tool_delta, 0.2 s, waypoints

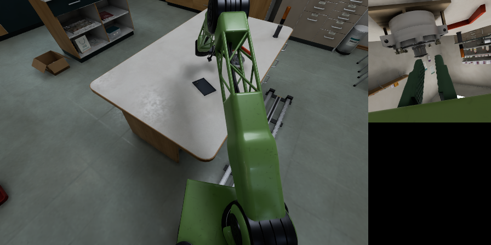R 327 623 1046, 88 35 32, -34 0 94, 21. Base. Head 10 55. Camera 724, 0 82 57, 100 0 0

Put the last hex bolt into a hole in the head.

R515487467495518497500 B500500500
